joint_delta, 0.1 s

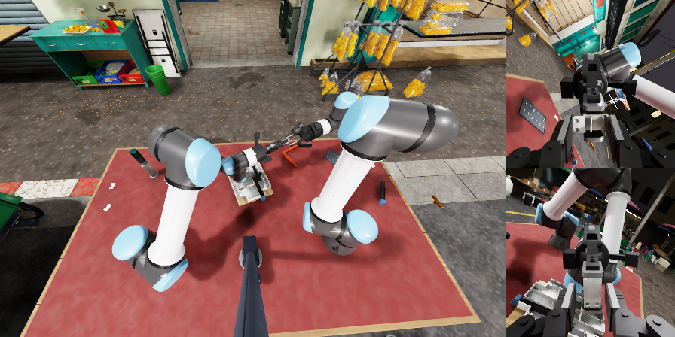R joints -19 16 104 35 41 -23, 457 -225 266, -36 93 -6, 82 35 46, 29. L joints 35 42 109 248 56 -113, 444 -179 260, 34 -93 10, -46 -7 89, 35. Camera -89 -5 852, 56 -4 -83, -6 -100 0

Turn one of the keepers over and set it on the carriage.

R500500500500500500495 L500500500500500500490
